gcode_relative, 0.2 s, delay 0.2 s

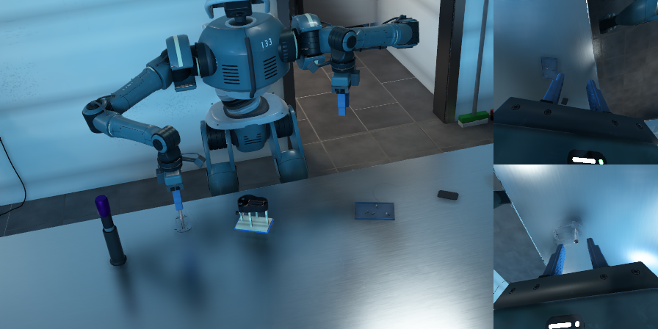R 451 -299 102, 0 0 -100, 100 0 0, 42. L 402 221 283, 0 0 -100, -88 47 0, 44. Base. Camera 1921 -257 1130, -84 10 -54, 18 98 -10

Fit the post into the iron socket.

T1 G91 G1 X0.8 Y0.1 Z-14.4 A0.5 B-0.1 C0.0 S29.9
